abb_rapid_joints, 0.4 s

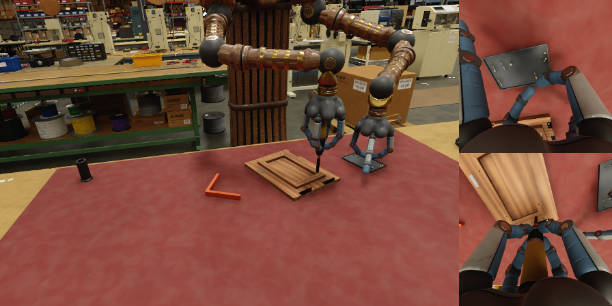R joints 17 76 -88 76 76 -89 14, 756 -3 158, -2 -2 -100, 71 70 -2, 24, tips 0 -22 178, 24 -3 178, 3 21 178, -20 3 178. L joints 46 73 -104 91 72 -77 -79, 704 240 44, 0 0 -100, 62 79 0, 9, tips 0 14 163, 143 0 160, 0 -14 163, -146 0 157. Torso joints 359. Base. Camera 1595 -454 589, -89 13 -44, 17 98 -5
T_ROB_R: MoveAbsJ [17.4,75.8,-88.4,76.1,76.1,-89.3,14.3], vmax, fine, tool0;
T_ROB_R: g_MoveTo 24.2;
T_ROB_R: Set_thumb [0.0,-22.4,178.4];
T_ROB_R: Set_index [23.5,-2.7,178.0];
T_ROB_R: Set_middle [3.2,21.4,177.6];
T_ROB_R: Set_ring [-20.2,2.5,178.2];
T_ROB_L: MoveAbsJ [45.5,72.8,-103.8,90.6,71.8,-76.7,-78.9], vmax, fine, tool0;
T_ROB_L: g_MoveTo 8.5;
T_ROB_L: Set_thumb [0.0,14.0,162.9];
T_ROB_L: Set_index [143.0,0.4,160.3];
T_ROB_L: Set_middle [0.4,-14.2,163.3];
T_ROB_L: Set_ring [-145.9,0.0,157.4];
Set_torso [359.5];
Set_base [0.0,0.0,0.0];

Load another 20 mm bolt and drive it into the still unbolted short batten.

T_ROB_R: MoveAbsJ [17.3,75.2,-88.6,75.7,75.5,-88.9,14.1], vmax, fine, tool0;
T_ROB_R: g_MoveTo 9.6;
T_ROB_R: Set_thumb [1.0,3.6,162.4];
T_ROB_R: Set_index [-15.3,-1.6,150.0];
T_ROB_R: Set_middle [0.3,-14.6,152.6];
T_ROB_R: Set_ring [16.8,-0.4,152.2];
T_ROB_L: g_MoveTo 8.9;
T_ROB_L: Set_thumb [0.0,14.3,163.2];
T_ROB_L: Set_index [146.7,0.4,156.6];
T_ROB_L: Set_middle [0.4,-14.2,163.2];
T_ROB_L: Set_ring [-145.8,0.0,157.6];
Set_base [0.0,0.1,0.0];
